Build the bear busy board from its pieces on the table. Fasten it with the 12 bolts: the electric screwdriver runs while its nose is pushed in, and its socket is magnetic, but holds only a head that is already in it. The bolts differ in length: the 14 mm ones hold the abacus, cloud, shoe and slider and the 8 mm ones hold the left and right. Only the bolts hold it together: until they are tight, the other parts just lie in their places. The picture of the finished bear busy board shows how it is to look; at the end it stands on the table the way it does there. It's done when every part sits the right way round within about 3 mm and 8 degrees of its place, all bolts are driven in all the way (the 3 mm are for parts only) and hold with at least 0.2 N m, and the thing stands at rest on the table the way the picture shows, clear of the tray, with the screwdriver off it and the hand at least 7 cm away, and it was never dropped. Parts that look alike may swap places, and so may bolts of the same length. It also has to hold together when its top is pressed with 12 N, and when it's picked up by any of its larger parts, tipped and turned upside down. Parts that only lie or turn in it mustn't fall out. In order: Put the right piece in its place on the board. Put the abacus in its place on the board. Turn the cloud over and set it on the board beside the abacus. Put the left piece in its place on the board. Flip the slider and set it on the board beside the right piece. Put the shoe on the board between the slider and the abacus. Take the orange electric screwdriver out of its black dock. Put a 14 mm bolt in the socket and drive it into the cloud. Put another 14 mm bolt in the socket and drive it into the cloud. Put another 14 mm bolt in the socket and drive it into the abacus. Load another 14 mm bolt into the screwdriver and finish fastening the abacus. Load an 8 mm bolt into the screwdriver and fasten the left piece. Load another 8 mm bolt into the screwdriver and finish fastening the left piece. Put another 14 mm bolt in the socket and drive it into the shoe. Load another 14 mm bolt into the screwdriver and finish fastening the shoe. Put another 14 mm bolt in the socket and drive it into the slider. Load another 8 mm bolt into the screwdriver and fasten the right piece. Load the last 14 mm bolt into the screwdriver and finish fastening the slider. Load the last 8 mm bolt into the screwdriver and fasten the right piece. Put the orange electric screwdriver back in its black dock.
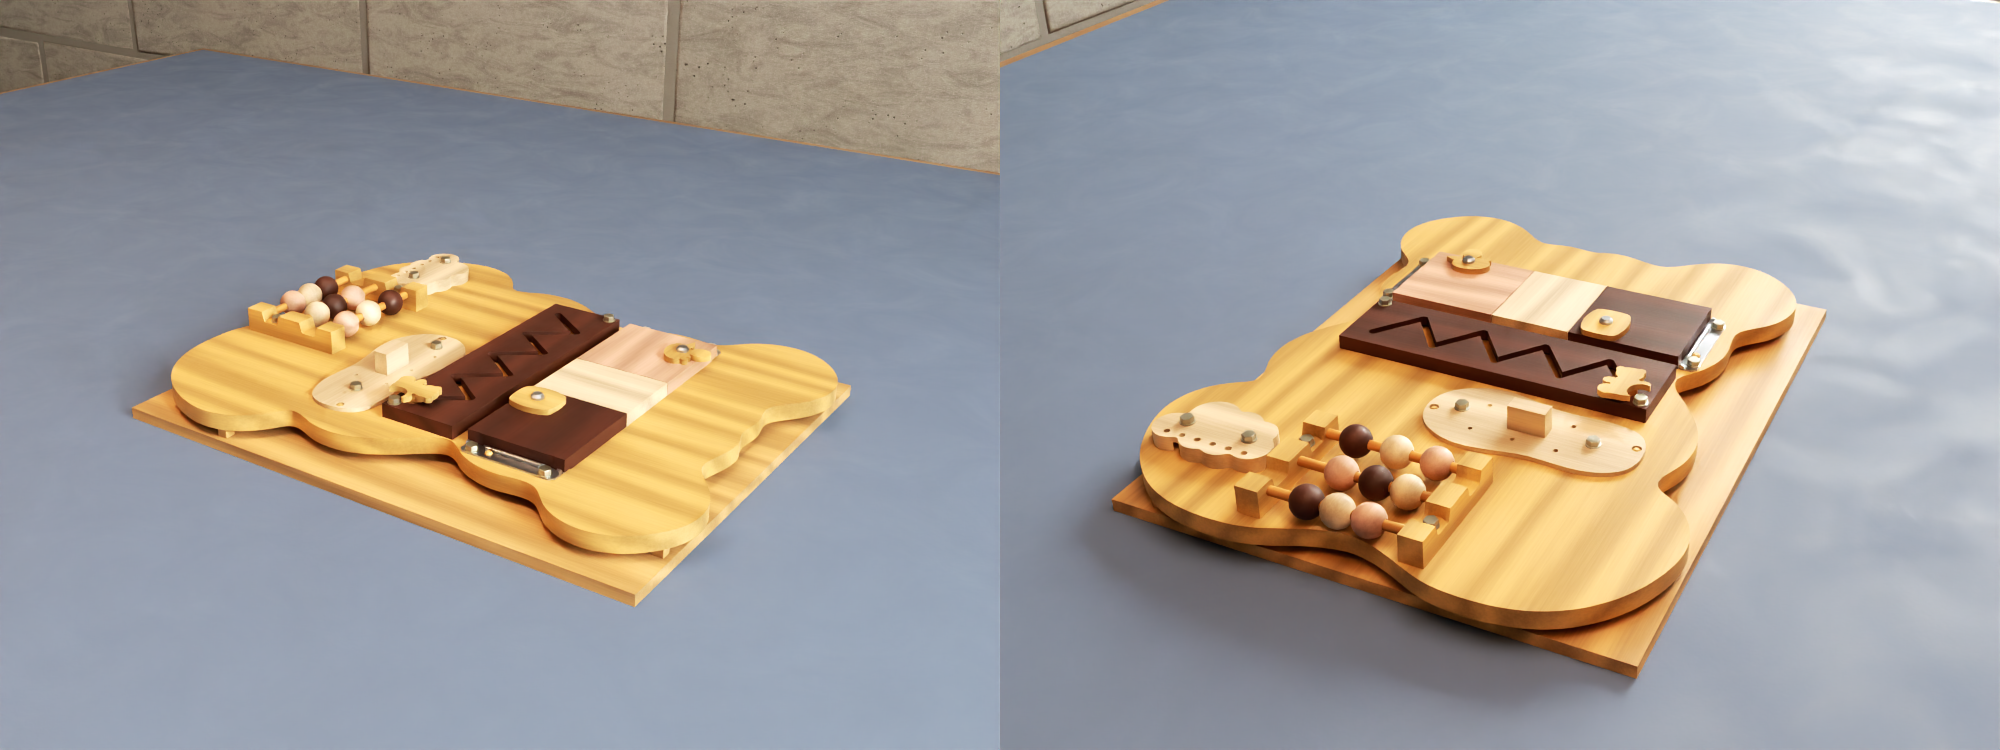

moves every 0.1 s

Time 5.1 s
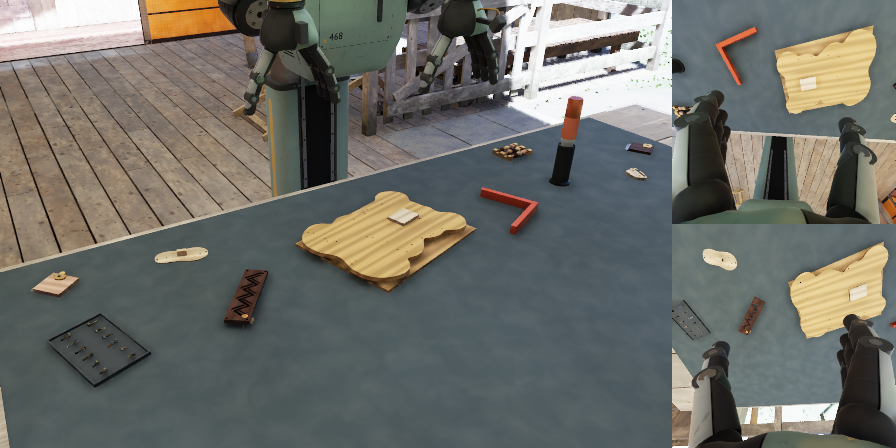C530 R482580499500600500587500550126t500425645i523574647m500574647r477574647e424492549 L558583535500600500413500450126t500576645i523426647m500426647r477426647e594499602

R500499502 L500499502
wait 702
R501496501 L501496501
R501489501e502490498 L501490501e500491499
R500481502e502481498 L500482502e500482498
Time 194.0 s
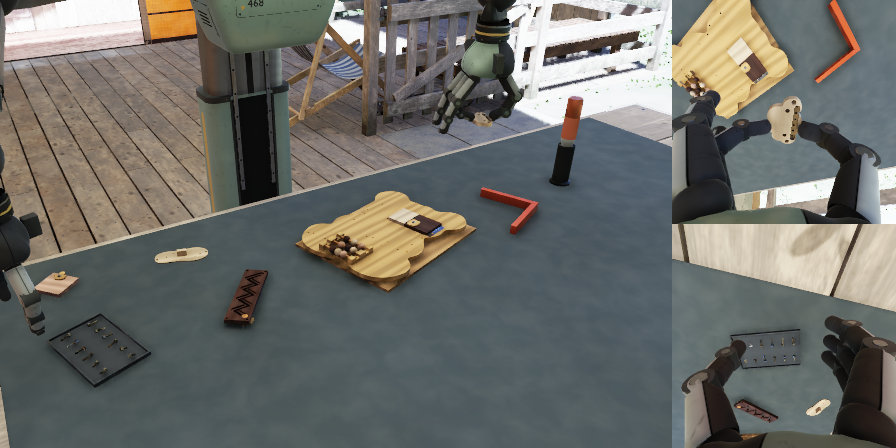C530 R385635429500600500427500569091t500445645i523553646m500554646r477553646e368534496 L568598519499600500599501512028t500524629i523423645m500479631r477422645e588505589

hold
hold
hold
hold
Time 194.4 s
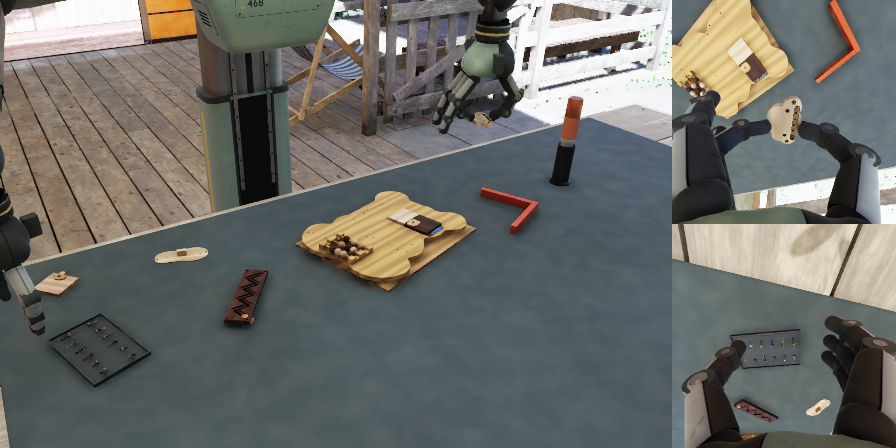C530 R385634429500600500427500569091t500445645i523553646m500554646r477553646e368534496 L569598519499600500599501512028t500524629i523423645m500479631r477422645e588505589

hold
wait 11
Lm500520490
hold
hold
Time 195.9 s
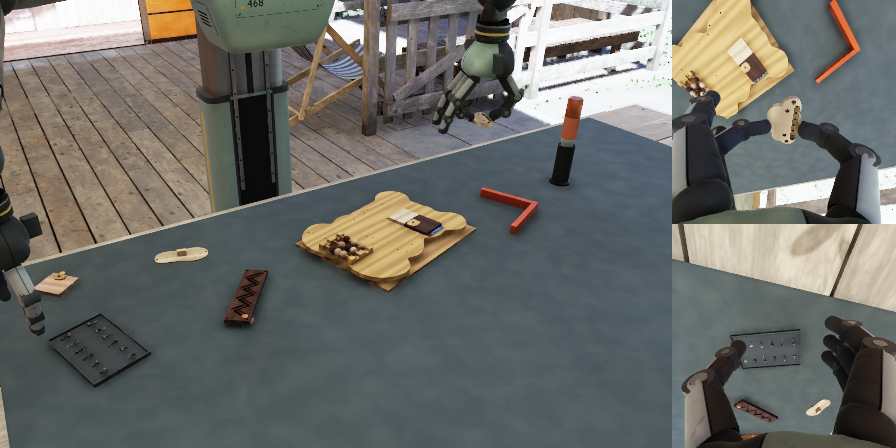C530 R385635429500600500427500569091t500445645i523553646m500554646r477553646e368534496 L569598519499600500599501512028t500524629i523423645m500479631r477422645e588505589

Lm500521489
hold
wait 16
R501498502i500497500m500498500r500497500 L499500501500499500500
R508497508500506497500t500504500i500494500m500494500r500494500 L491502500500493500500e495496493
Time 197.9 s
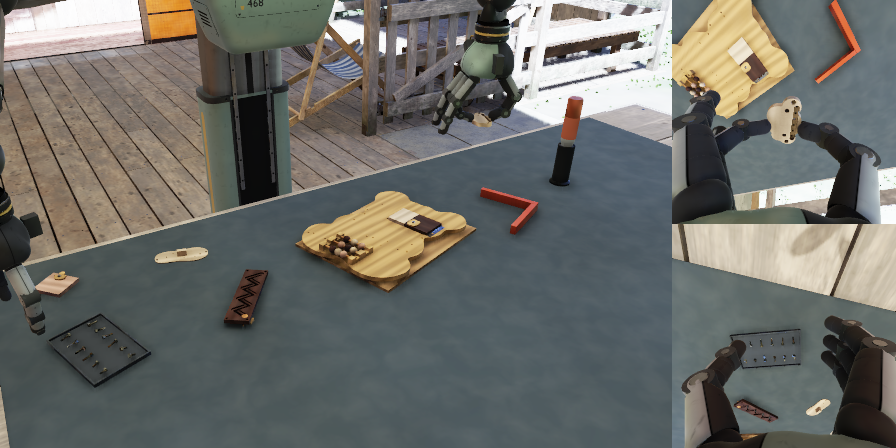C530 R386634429501600500428500569090t500445645i523552646m500553646r477552646e368534496 L568598519499600500599501514028t500524629i523423645m500479631r477422645e588505589

R517495516499513492500t500507500i500491500m500491500r500491500 L482505498500485500500e492495489
R526492525499519488500t500510500i500489500m500489500r500489500 L472507497500476500500
R533489530501523485500t500510500i500488500m500489500r500488500 L464510496499469500500
R539488534503525483500t500508500i500488500m500488500r500488500 L460512494499465500500
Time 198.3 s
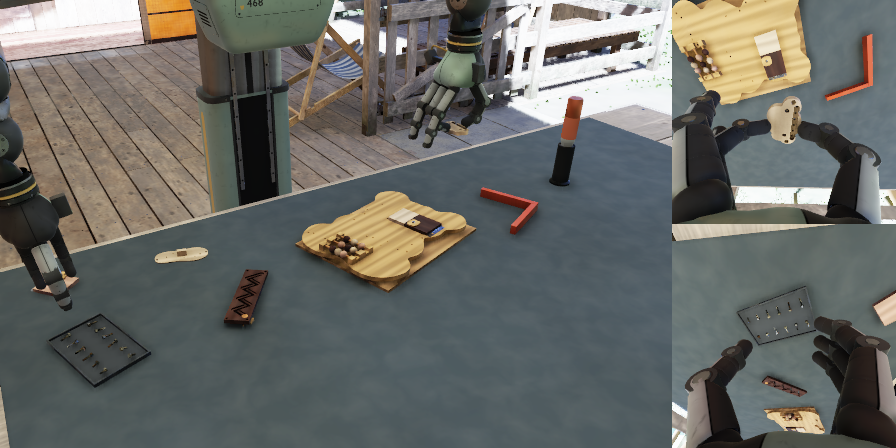C530 R398631439519598497454512588069t500454645i523540646m500541646r477540646e357535504 L554602517500600499586501551028t500524629i523423645m500479631r477422645e585506583

R539490534504525483500t500506500i500488501m500488501r500488501 L460511492500465500500e486510474
R539491535506525483500t500506500i500488501m500488501r500488501 L459511491500465501500e480502473
R540490535507525482500t500508500i500488500m500488500r500488500 L458512492499464501500e480503474
R539491536508524482500t500510500i500495500m500493500r500495500 L460513495499465500500
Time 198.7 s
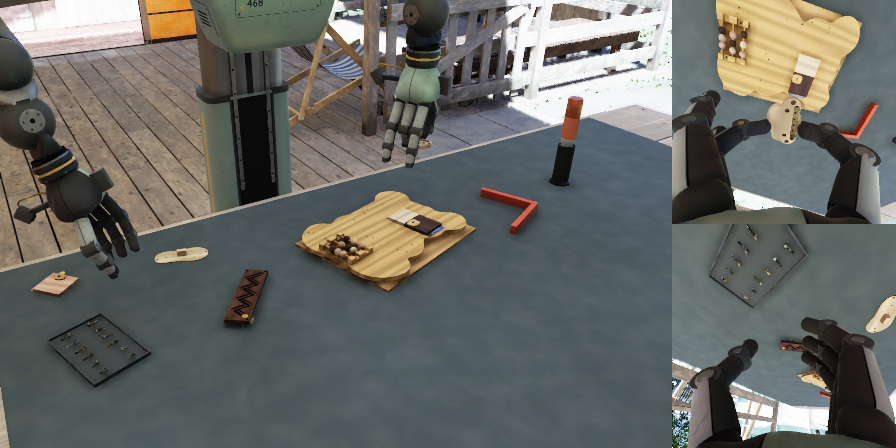C530 R416627454542591493493511599049t500461645i523527647m500527647r477527647e346537515 L536607513500600499548501588028t500524629i523423645m500479631r477422645e577509573

R539492537510524481500t500512500i500495500m500494500r500495500 L461513496499467501500
R538493536512523481500t500512500i500496500m500496500r500496500 L470510497499473501500t500487493
R538493534513522480500t500502500i500498500m500498500r500499500 L479506498500481501500
R538492533514521480500t500505499i500495499m500495499r500495499 L489502500500490500500
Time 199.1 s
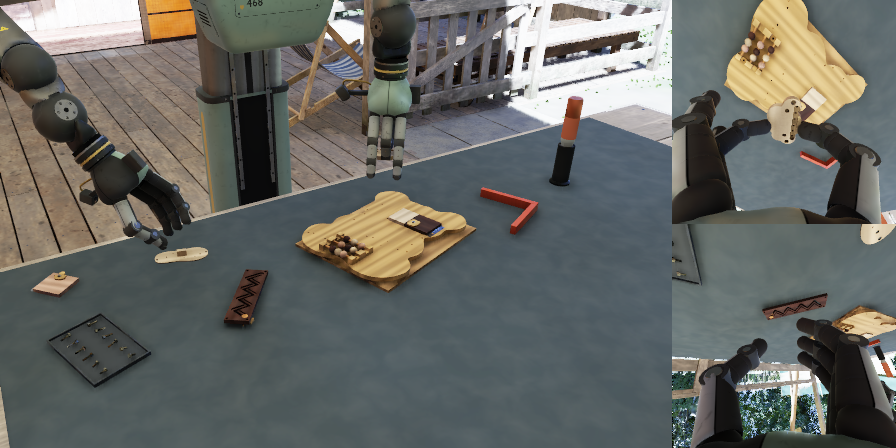C530 R433624468563577490527490596035t500470645i523523647m500523647r477523647e339538525 L524612512500600499514501599028t500524629i523423645m500479631r477422645e572515565

R539492535516520480500t500511497i500493498m500493498r500493498
R540493536517518480500t500516495i500491497m500491497r500491497e497505506
R539494535517517481500t500513496i500494498m500494498r500493498 Le499497500
R539492535518516481500t500498501i500504501m500504501r500504501 L501499501
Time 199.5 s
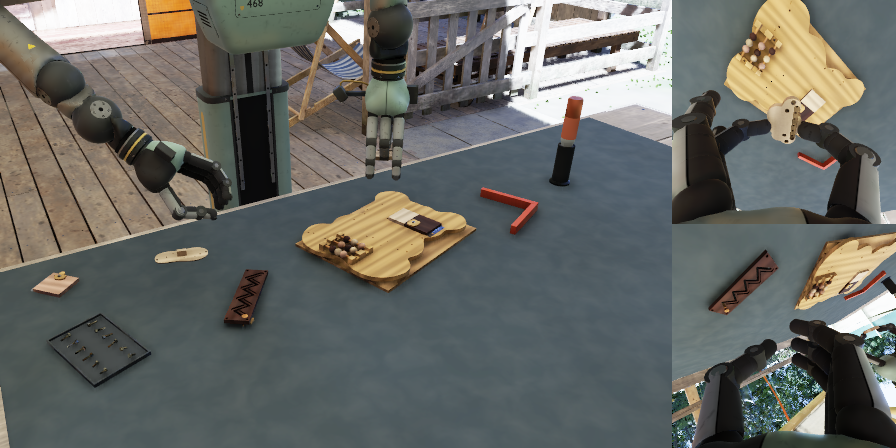C530 R451621483579560487544458579014t500483641i523515644m500515644r477515644e337539528 L524611512500600498513501599028t500524629i523423645m500479631r477422645e571514564

R539491536519515480500t500494503
R540492536521514479500i500506502m500506502
R540493533521512480500r500503501
R540494533521510480500
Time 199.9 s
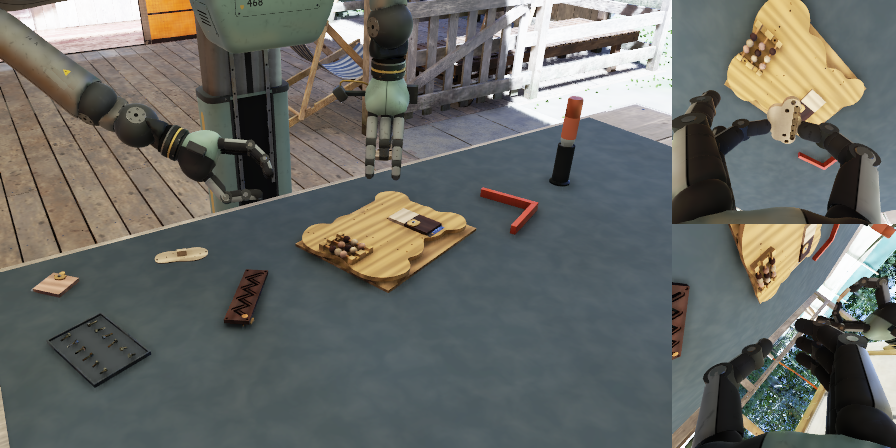C530 R469617497591538485540424551026t500477644i523521646m500521646r477521646e342542520 L524611512500600499513501599028t500524629i523423645m500479631r477422645e571514564

R539494532522509480500e528527470
R539494534523507479500
R538494534522506480500
R538493532521504481500
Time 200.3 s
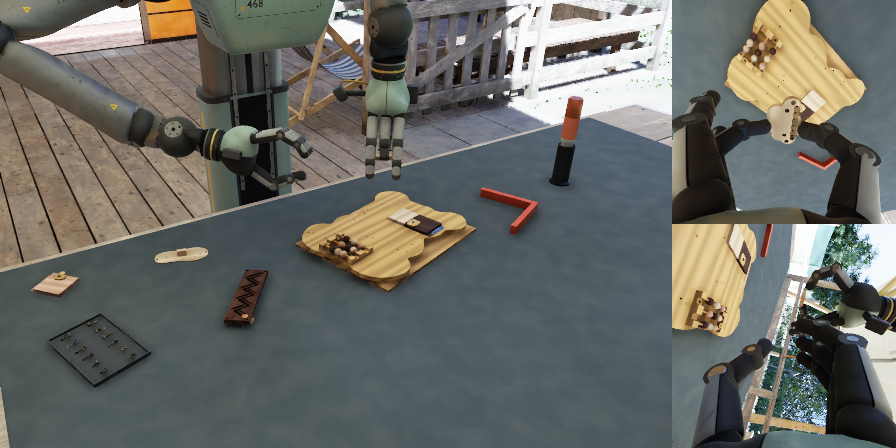C530 R486614511598514485517403518027t500477645i523521646m500521647r477522646e356556508 L524611512500600499513501599028t500524629i523423645m500479631r477422645e571514564

R537494527519503483500
R536496518514502488500
R534497509508501493500
R529498503503500496500
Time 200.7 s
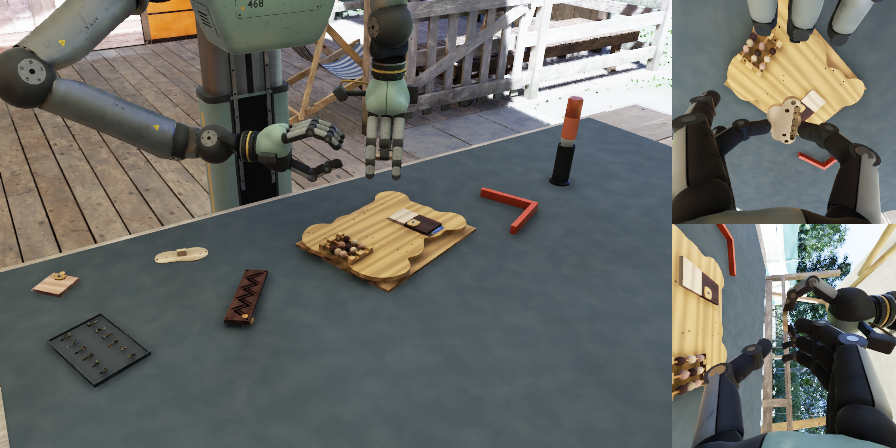C530 R502612516599501484501400500027t500477645i523521646m500521647r477522646e371571502 L524611512500600499513501599028t500524629i523423645m500479631r477422645e571514564

R524500500
R514500499
hold
R500499502
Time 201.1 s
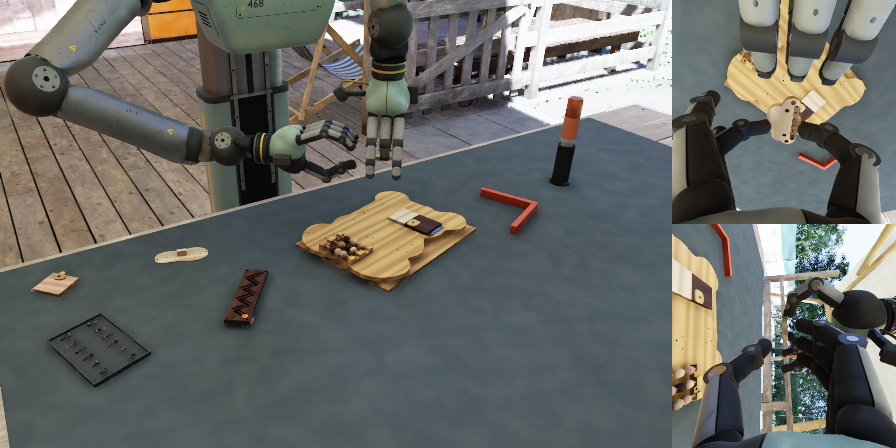C530 R506612516599500484500400500027t500477645i523521646m500521647r477522646e377574501 L524611512500600499513501599028t500524629i523423645m500479631r477422645e571514564

R500499502
hold
Lm500521488
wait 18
R504499501
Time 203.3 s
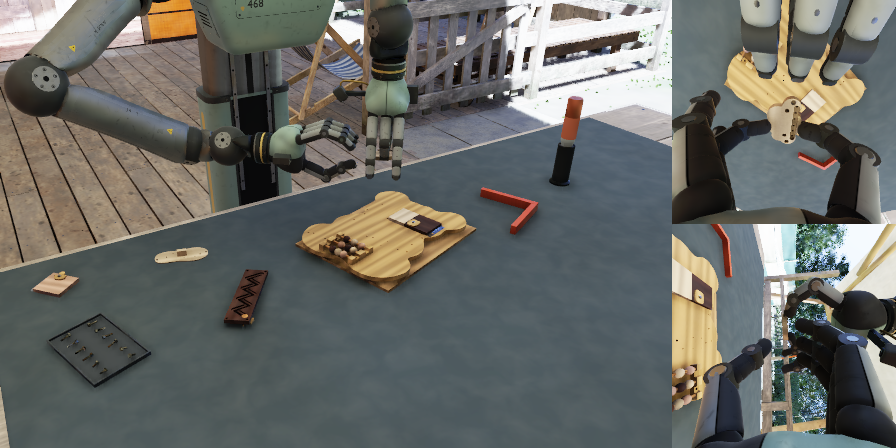C530 R507612516599500484500400500027t500477645i523521646m500521647r477522646e377574501 L524611512500600499513501599028t500524629i523423645m500479631r477422645e571514564

R512498500501499500500
R518497498e516499493
R519497497501499501500
R517497499
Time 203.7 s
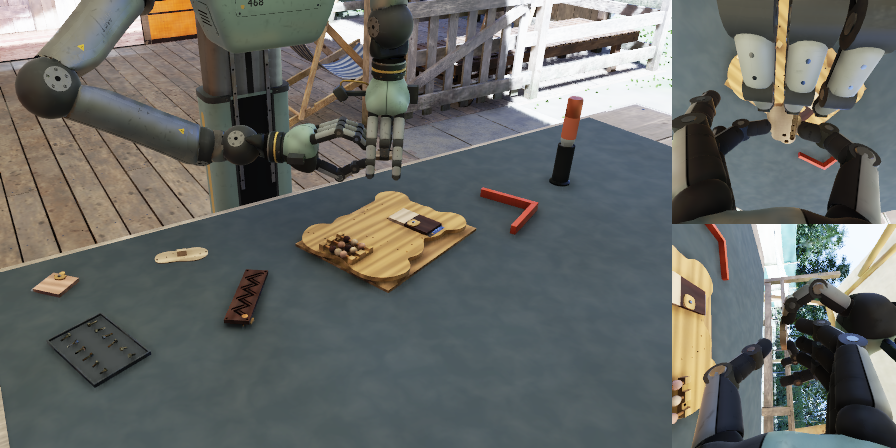C530 R514611514599501485500400498027t500477645i523521646m500521647r477522646e382574499 L524611512500600499513501599028t500524629i523423645m500479631r477422645e571514564

R512498500
R506498501
R502499501
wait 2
Rt500502500i500497500m500497500r500497500
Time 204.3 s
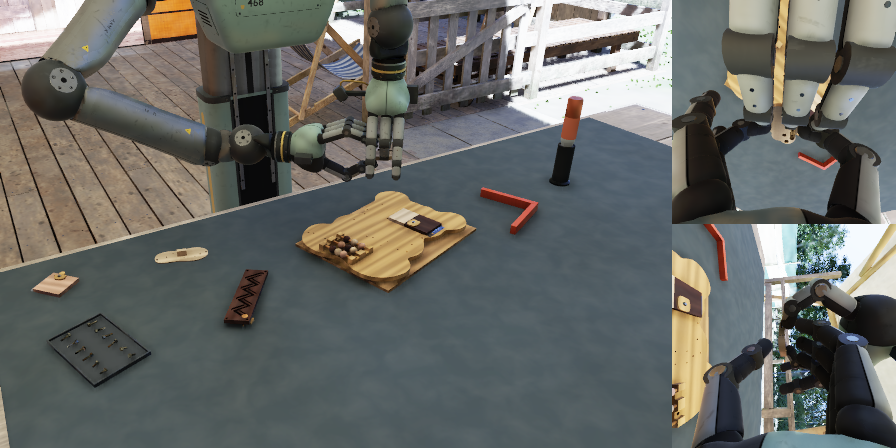C530 R516611514599501486501400498027t500477645i523521646m500521647r477522646e385575498 L524611512500600499513501599028t500524629i523423645m500479631r477422645e571514564

Rt500504500i500495500m500495500r500495500
hold
Rt500504500i500495500m500495500r500495500
Rt500504500i500495500m500495500r500495500
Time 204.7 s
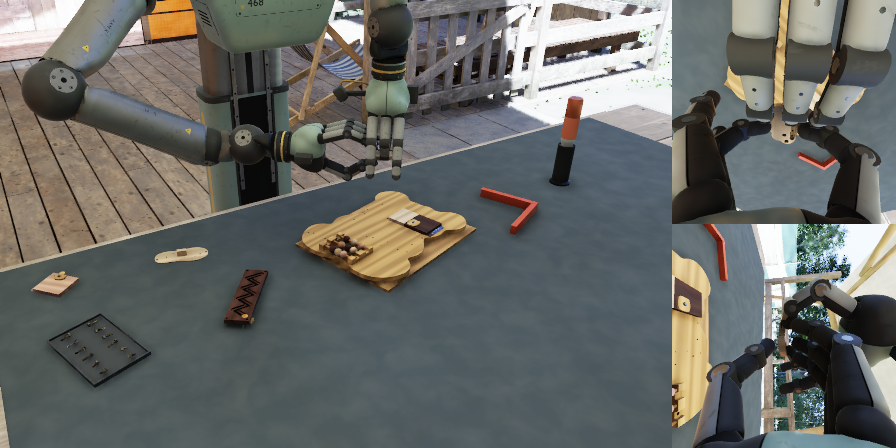C530 R516611514599501486501400498018t500481645i523516646m500516647r477516646e385575498 L524611512500600499513501599028t500524629i523423645m500479631r477422645e571514564

Rt500504500i500495500m500495500
Rt500504500i500495500m500495500r500495500
Rt500504500i500495500m500495500r500495500
Rt500504500i500495500m500495500r500495500
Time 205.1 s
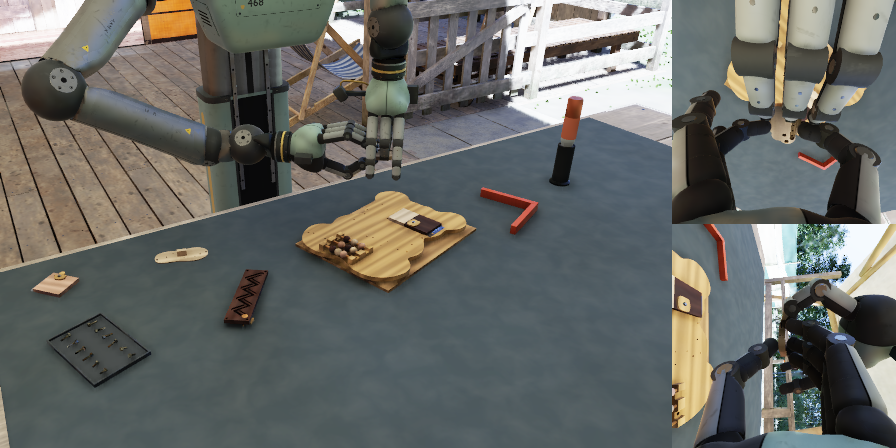C530 R516611514599501485501400498008t500485645i523510647m500510647r477511647e385575498 L524611512500600499513501599028t500524629i523423645m500479631r477422645e571514564

Rt500504500i500495500m500495500r500495500
Rt500504500i500495500m500495500r500495500
Rt500499500i500496500m500499500r500495500
Rt500504498i500499499m500497498r500499499
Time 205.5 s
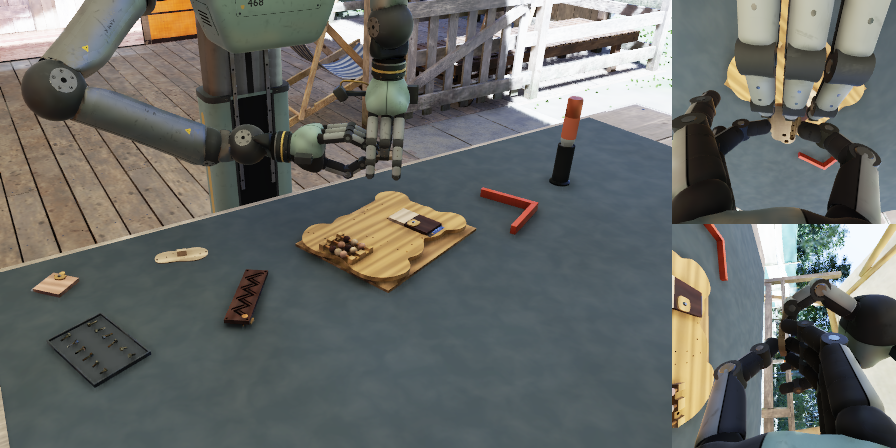C530 R516611514599501485501400498005t500486645i523505647m500508647r477507647e385575498 L524611512500600499513501599028t500524629i523423645m500479631r477422645e571514564

Rt500509496i500498498m500495497r500497498
Rt500513494i500496497m500493497r500496497
Rr500495497
Rm500492497r500494497
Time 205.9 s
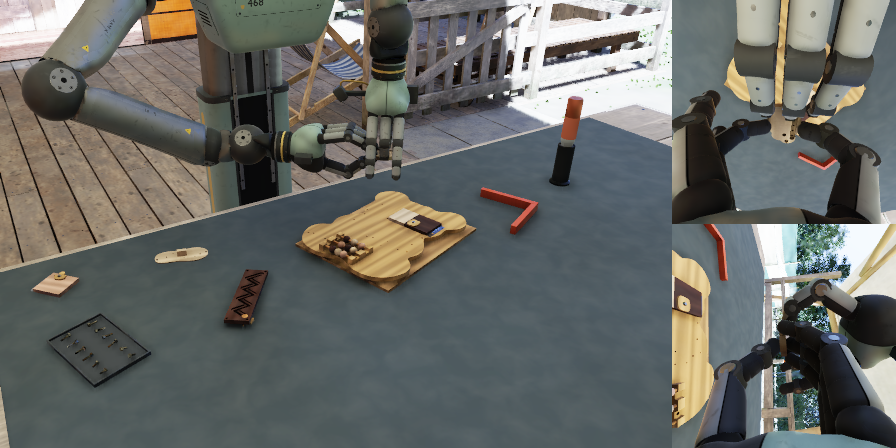C530 R516611514599501485501400498002t500488644i523502644m500508647r477507646e385575498 L524611512500600499513501599028t500524629i523423645m500479631r477422645e571514564

Rt500510496r500494498
hold
Rr500495498
hold
Rm500491496
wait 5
Lt500489495m500519490
Lt500495498m500508496
Lt500501500m500500501
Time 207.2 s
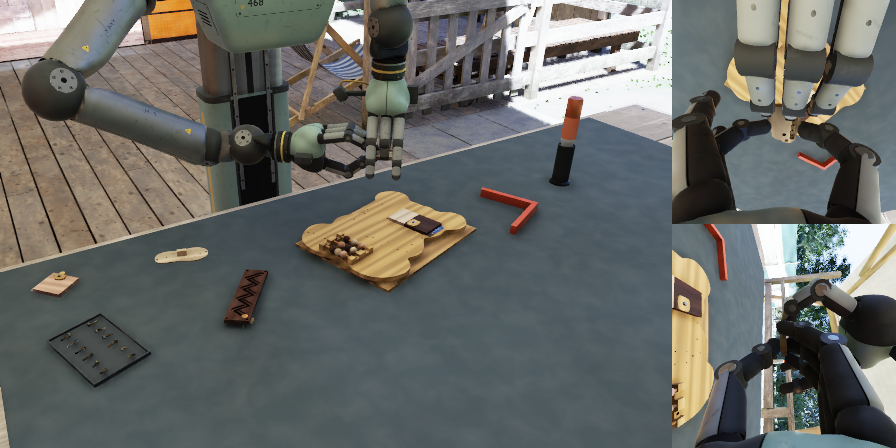C530 R516611514599501485501400498002t500489644i523501644m500508647r477507646e385575498 L524611512500600499513501599028t500524629i523423645m500479631r477422645e571514564

Lm500499500
Rm500490496 Lt500501500
R500499501r500497499 Lt500502500m500498500
Rm500488495 Lt500503500m500497500
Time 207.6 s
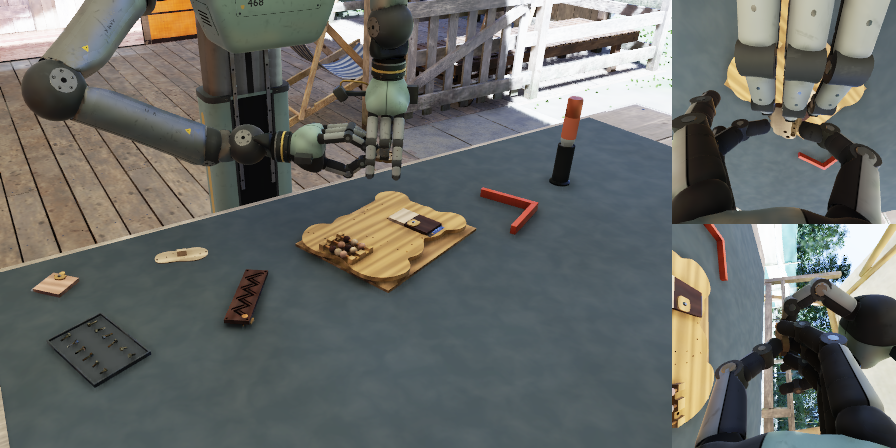C530 R516611514599501485501400498002t500490644i523501644m500509647r477505645e385575498 L524611512500600499513501599030t500525629i523423645m500478631r477422645e571514564

Lt500507500i500494497m500493500r500494497
Lt500507500i500487493m500494499r500486492
Ri500499500r500499500 Lt500506500i500486492r500481488
Rm500487494 Lt500501500i500483490r500483489
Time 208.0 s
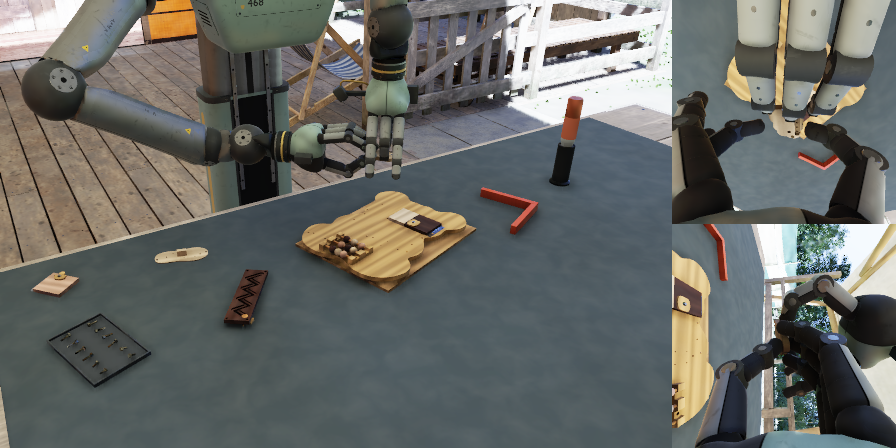C530 R516611514599501486501400498001t500490643i523501644m500509647r477504645e385575498 L524611512500600498513501599043t500532629i523411639m500472631r477408637e571514564

Li500486491r500488492
Li500490493r500493495
Lt500499500i500495496r500497497
hold
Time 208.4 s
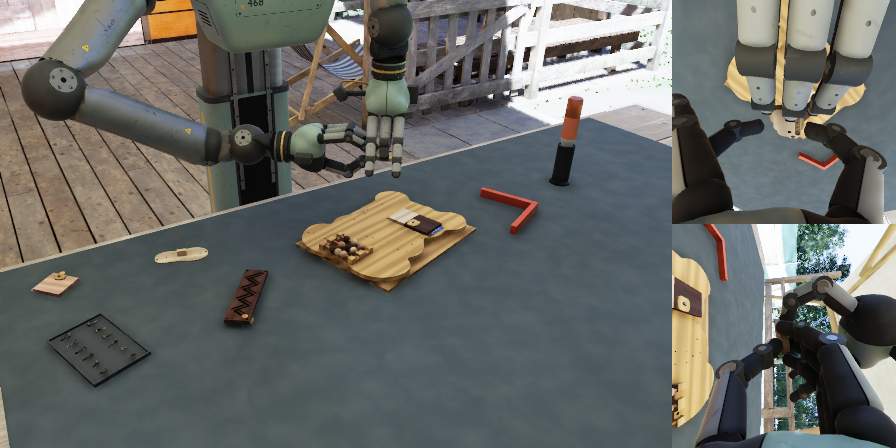C530 R516611514599501485501400498001t500490643i523501644m500509647r477504645e385575498 L524611512500600499513501599042t500531629i523399630m500471631r477399631e571514564

Rm500486494 L500498501
L499496501i500499499
L500493501
Rr500500501 L500491501e497490502
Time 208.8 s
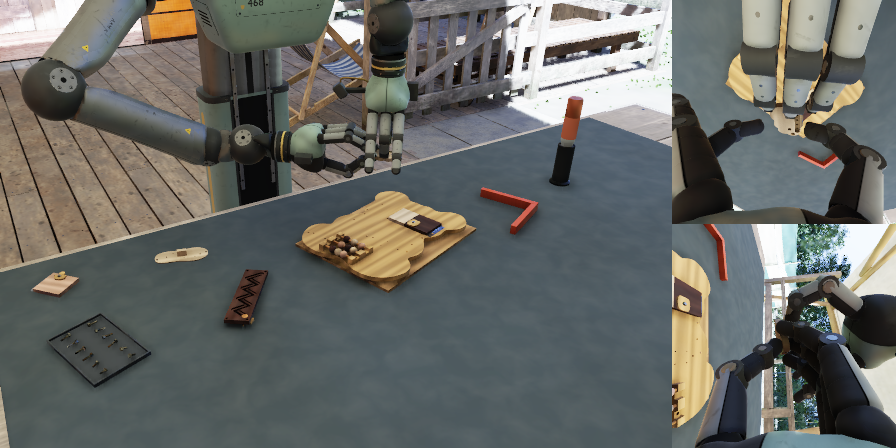C530 R516611514599501485501400498001t500490643i523501644m500509647r477504645e385575498 L524609512500600498513502599042t500531629i523399630m500471631r477398629e570513564

R501499502496500500500 L500486500e495482503
R501498502491500501500t500508497 L499481500i500498498
R500498501483499502500r500497498 L499478501
R500499501475499503500 L500479503
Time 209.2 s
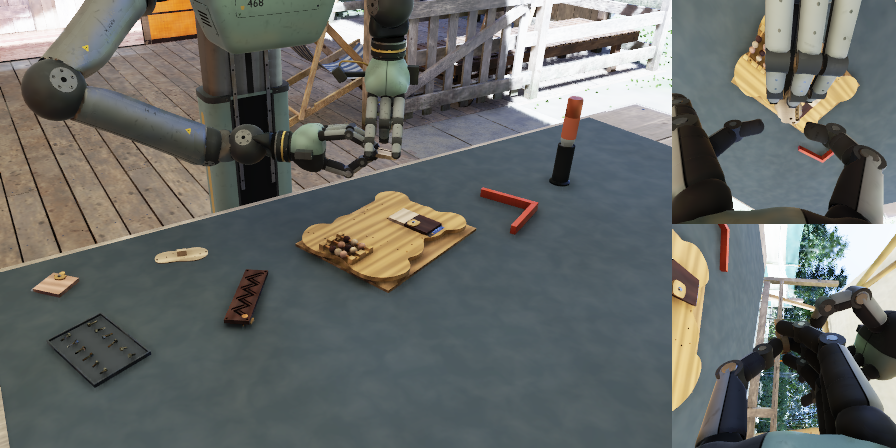C530 R517611514599500486503402517001t500490644i523501644m500509647r477503645e385575498 L523602511500600498513502599042t500531629i523399631m500471631r477398629e569506566

R500500501468500505500r500497498e506496496 L502487506501502501500e500491505
R500499502462500505500 L503497508502505501500
R501498502458500505500 L503500506
R500499502456500506500e507495496
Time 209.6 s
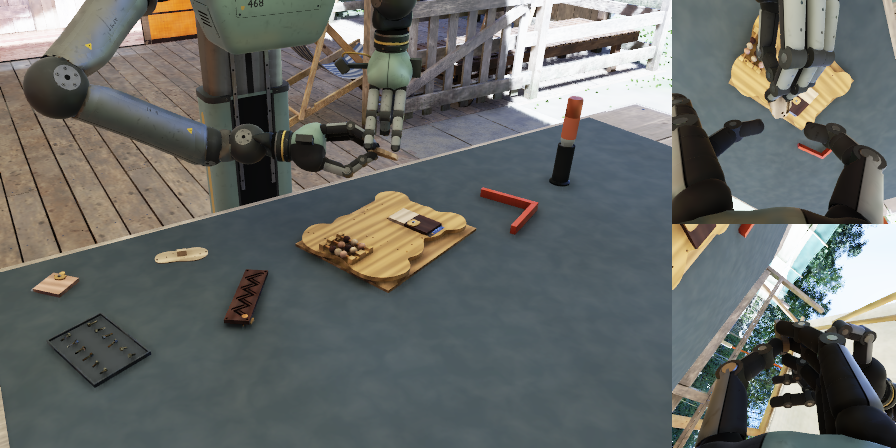C530 R517611514599501486510428569001t500490644i523501644m500509647r477503645e387574496 L524600513499600500517500598042t500531629i523399631m500471631r477398629e570504568

R500499501454500507500m500486493
R500499501451500507500 L500500502
R500500502452500506500r500499499e507496496
R501499502451499507500
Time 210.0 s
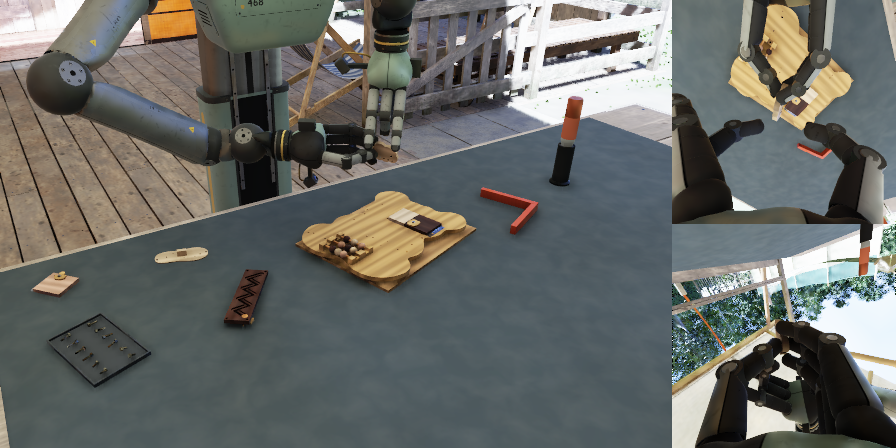C530 R517611514599501486515493599001t500490644i523501644m500509647r477503645e389571494 L524600514499600500517500598042t500531629i523399631m500471631r477398629e570504567

R501499501451500507500e501500499
R500500501450500507500
R499500501450500507500
R500498501450499506500r500498500
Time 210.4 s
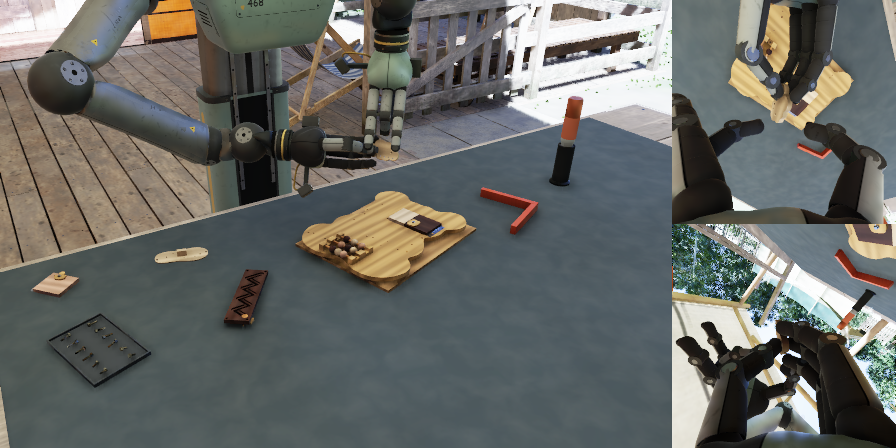C530 R517611514599501485511563577001t500490644i523501644m500509647r477503645e390571494 L524600514499600500517500598042t500531629i523399631m500471631r477398629e570504568

R500499502453499506500e498502502
R500499502456500506500m500486493
R499500502462500505500
R500500502465500505500
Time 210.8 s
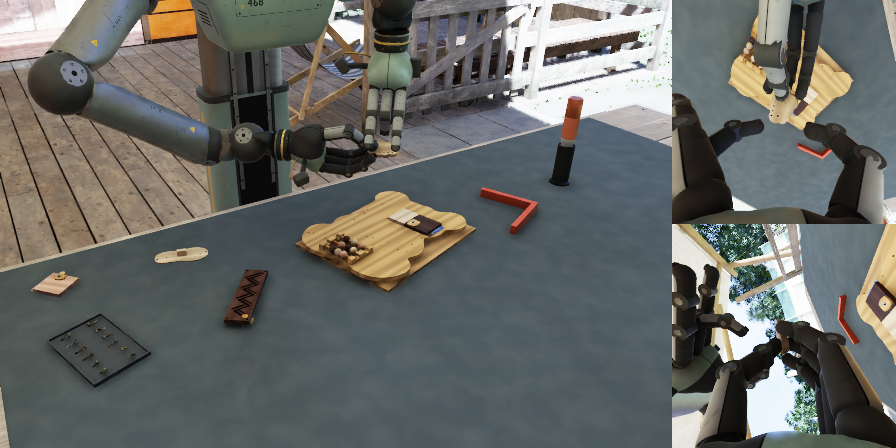C530 R516611514599501485503597525001t500490644i523501644m500509647r477503645e390571494 L524600514499600500517500598042t500531629i523399631m500471631r477398629e570504568

R500500501474500504500
R500499501483500502500
R500499501491500501500m500485493
hold
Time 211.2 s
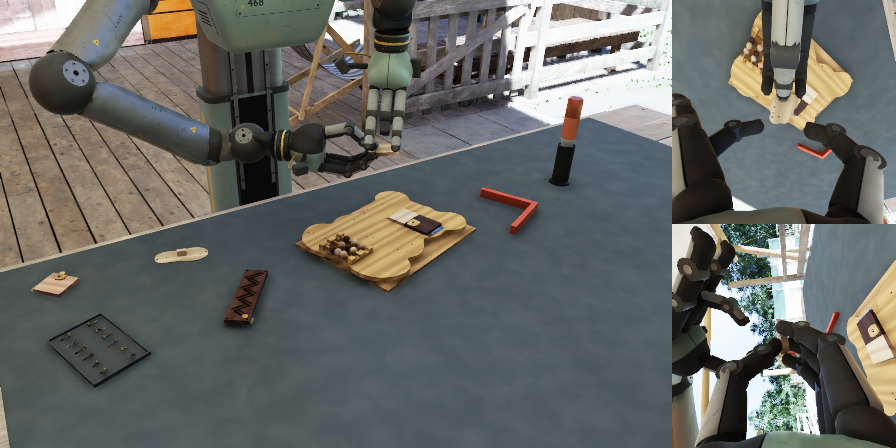C530 R516611514599501484499600503001t500490644i523501644m500509647r477503645e390571494 L524600514499600500517500598042t500531629i523399631m500471631r477398629e570504567

hold
hold
hold
hold
hold
hold
R500499501499500500500
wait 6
Rr500499499
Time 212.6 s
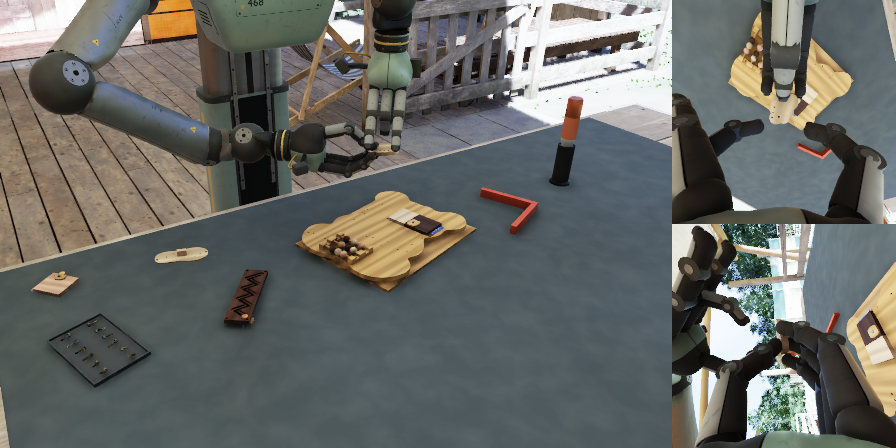C530 R516610514599501485499600502001t500490644i523501644m500509647r477503645e390571494 L524600514499600500517500598042t500531629i523399631m500471631r477398629e570504568

hold
hold
hold
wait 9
Rt500508497
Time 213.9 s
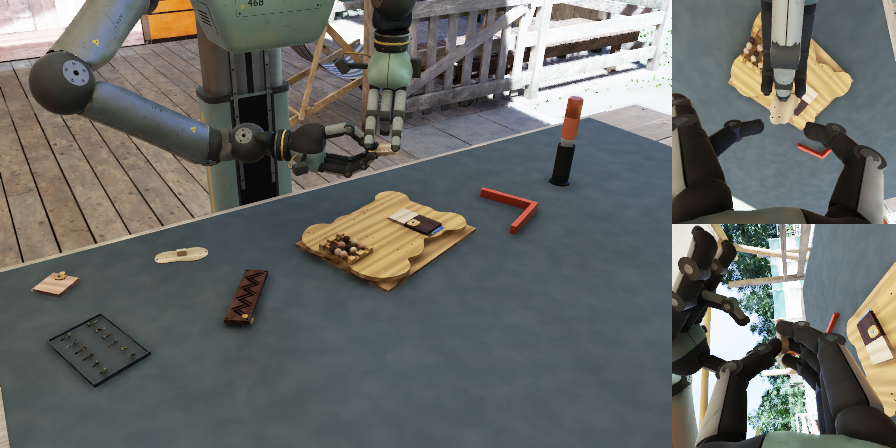C530 R516610514599501484499600502001t500490644i523501644m500509647r477503645e390571494 L524600514499600500517500598042t500531629i523399631m500471631r477398629e570504568

Rr500499500
hold
hold
hold
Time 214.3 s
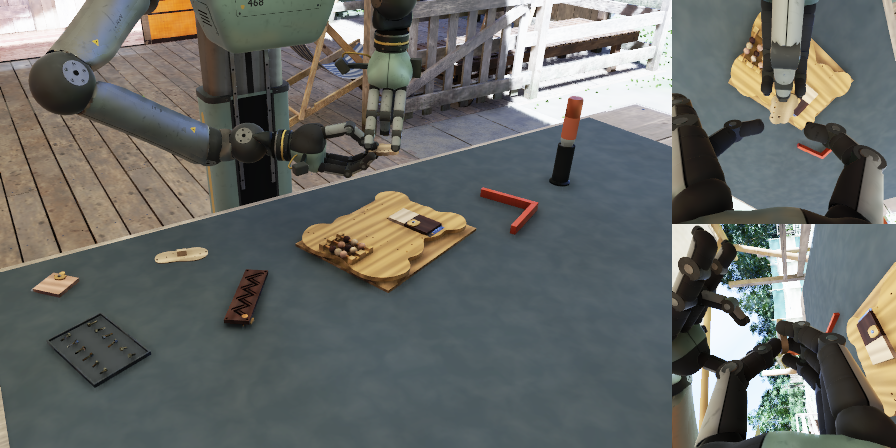C530 R516610514599501485499600502001t500490644i523500644m500509647r477503645e390571494 L524600514499600500517500598042t500531629i523399631m500471631r477398629e570504568

Ri500499500
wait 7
L500501501500502499500
L499507500502509493500e478490488
L499513499503515488500
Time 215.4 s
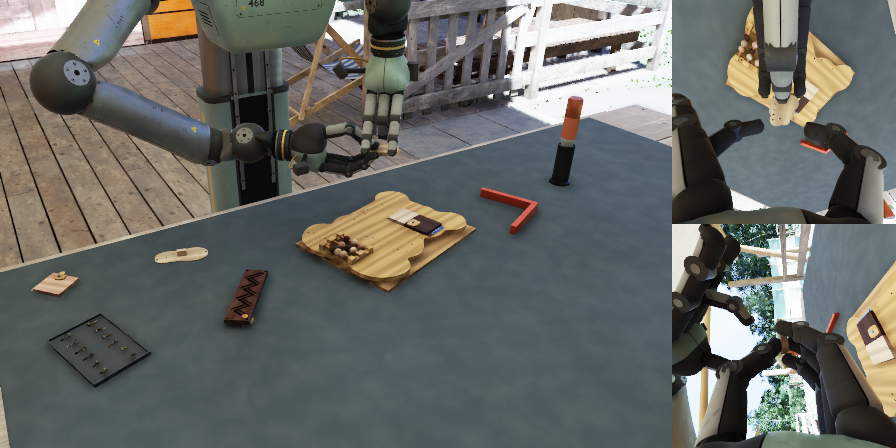C530 R517611514599501485499600502001t500490644i523500644m500509647r477503645e390571494 L525602513506600502526497596042t500531629i523399631m500471631r477398629e566502565

R499499501 L498514498503514487500e466494479
L499513500503510491500
L501511501501505495500
L502509503
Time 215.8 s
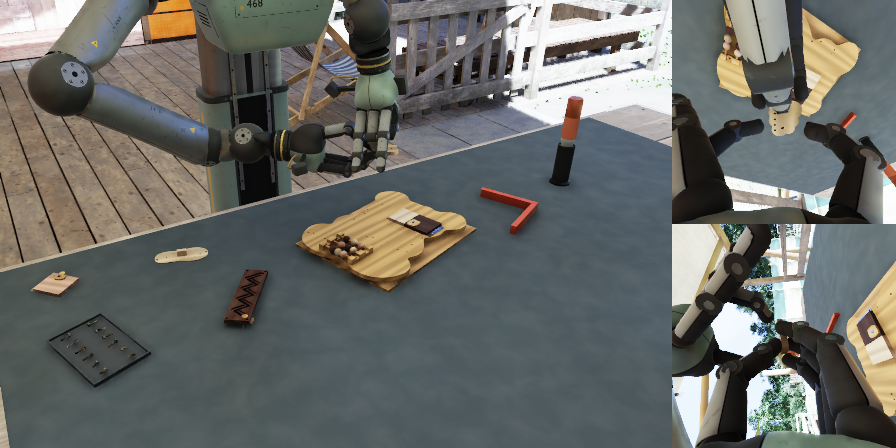C530 R516610514599501484499600502001t500490644i523500644m500509647r477503645e390571494 L524608513518598503537490592042t500531629i523399631m500471631r477398629e555501559

L502507503
L501504501t500497500i500498498m500502500
Lt500494500m500505500
hold
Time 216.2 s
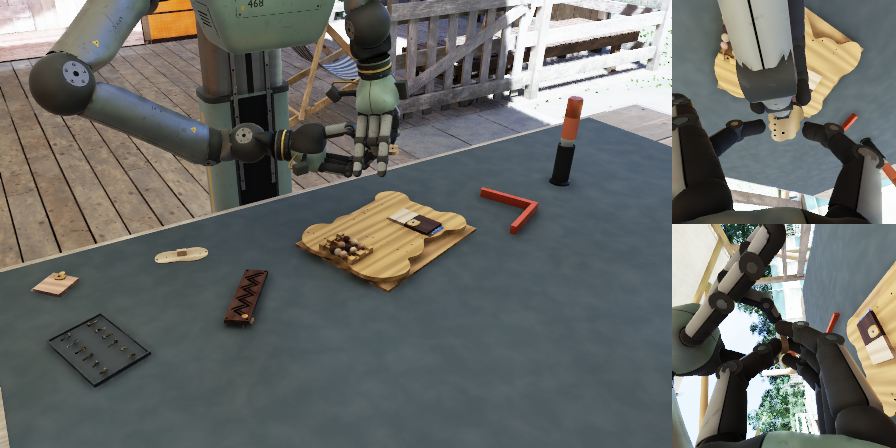C530 R517611514599501485499600502001t500490644i523500644m500509647r477503645e390571494 L525610513518598503537490592036t500528629i523399631m500474631r477398629e556503558

Li500498498m500505500
Lt500497500m500505500
Lm500505500
Lt500498500m500505500
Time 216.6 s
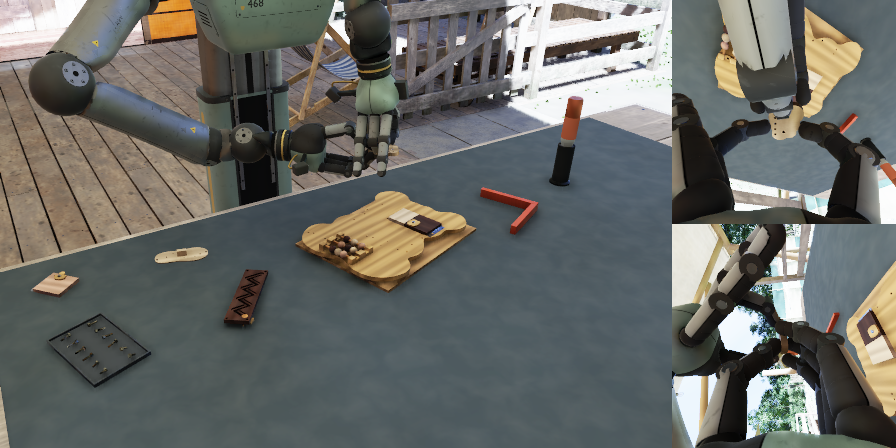C530 R517611514599501485499600502001t500489644i523500644m500509647r477503645e390571494 L525610513518598503537490592028t500525629i523400631m500479631r477398629e556502558

Lt500497500m500499500
Lt500498499i500498498m500505498
Rm500485493 Lt500497498i500501500m500507497r500504504
Lt500496497i500502501m500510496r500505504
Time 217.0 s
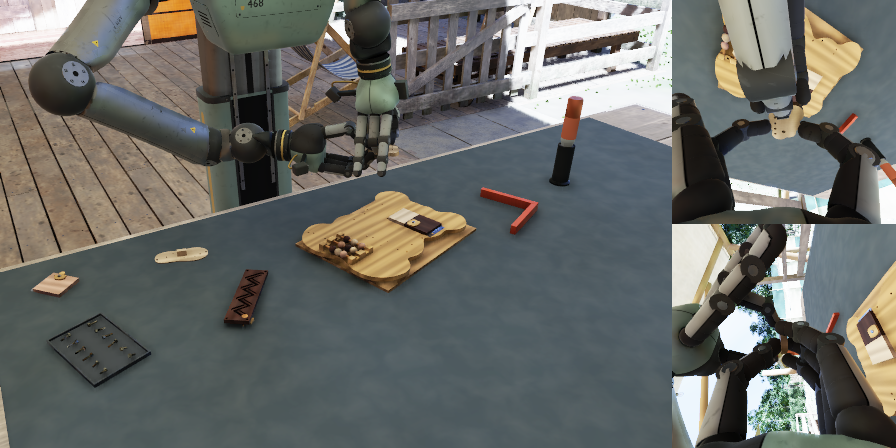C530 R516611514599501485499600502001t500489644i523500644m500509647r477503645e390571494 L525609513518598503537490592028t500524629i523402633m500479631r477399631e556502558

Li500502501m500510496r500506505
Lt500494497i500501500m500511495r500505504
L500500502r500506504
Lt500493497i500498498m500512495r500506504
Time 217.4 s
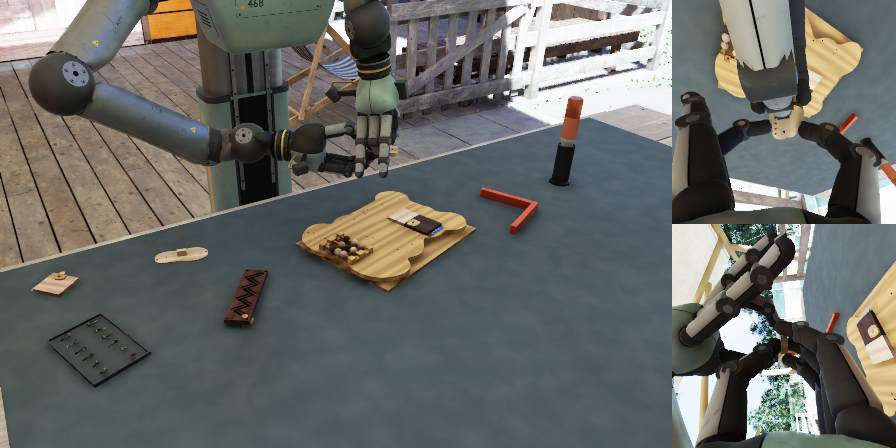C530 R517611514599501485499600502001t500489644i523500644m500509647r477503645e390571494 L525610513518598503537490592028t500525629i523408638m500479631r477406636e556502558

Li500497498m500513494
Lt500492497i500497498m500514494r500505503
Lt500491496m500514493
Li500499499m500515493r500504503
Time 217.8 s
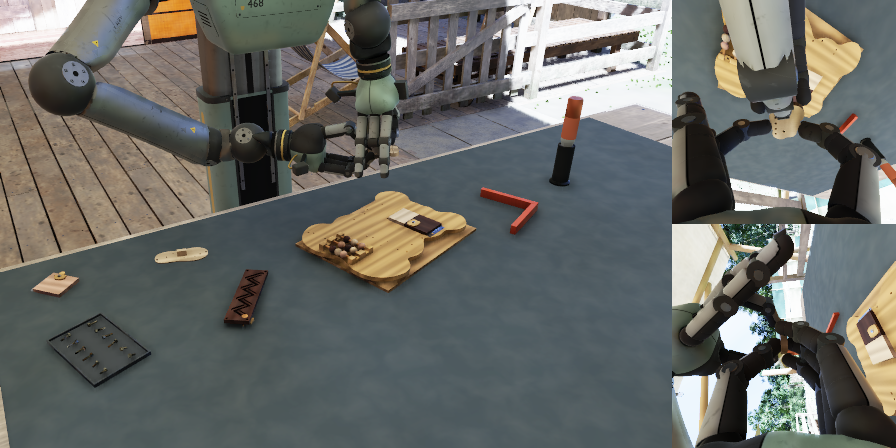C530 R516611514599501485499600502001t500489644i523500644m500509647r477503645e390571494 L525610513518598503537490592028t500525629i523406637m500479631r477412639e556503558

Lt500490495i500501500m500516492r500504502
Li500501501m500517492r500504502
Lt500489495i500504502m500518491
Li500506504r500502501
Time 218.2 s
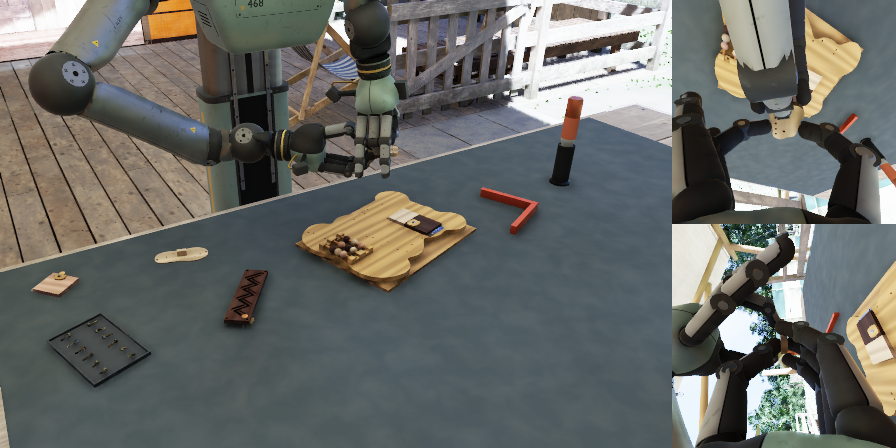C530 R516611514599501485499600502001t500489644i523500644m500509647r477503645e390571494 L525610513518598503537490592028t500524629i523409638m500479631r477416642e556503558

Lt500488494i500505503m500519490r500502502
Li500506503r500503502
Lm500521489r500504502
Lt500487493i500505503m500521488r500503501
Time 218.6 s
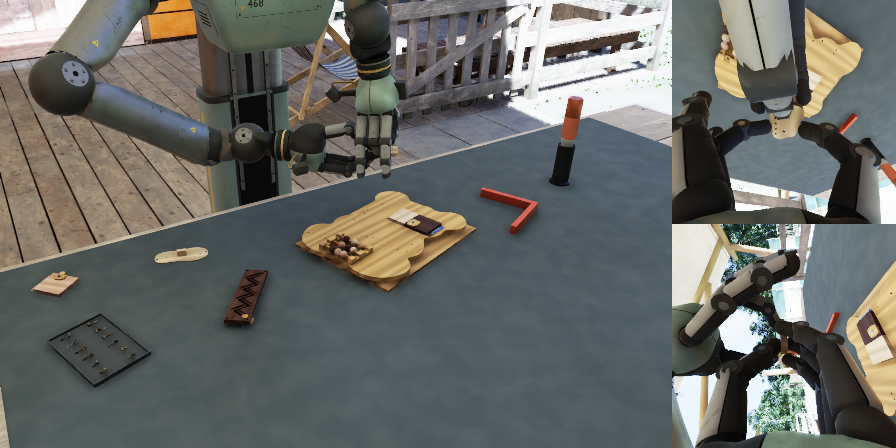C530 R516611514599501485499600502001t500489644i523500644m500509647r477503645e390571494 L525610513518598503537490592028t500524629i523416642m500479631r477419644e556503558

Li500506503r500503501
Lr500502501
hold
Li500502501
hold
Lr500501500
Li500501500
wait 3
